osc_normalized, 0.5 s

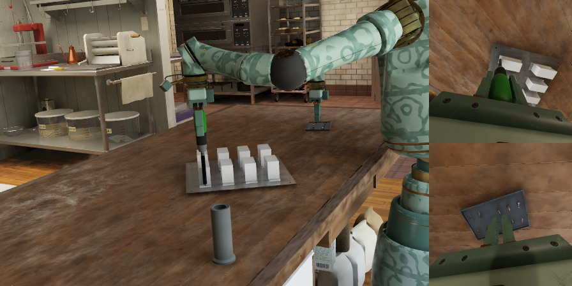R 504 -381 37, 0 0 -100, 19 -98 0, 9. L 543 445 175, 0 0 -100, 57 -82 0, 34. Base. Camera -202 1546 476, 52 -82 -25, -85 -52 -7

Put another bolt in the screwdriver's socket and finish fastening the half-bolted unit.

[0.005, 0.001, -0.011, 0.001, 0.000, -0.014, 0.83, -0.001, 0.001, -0.016, 0.000, 0.000, 0.000, 0.98, 0.000, 0.000, 0.000]
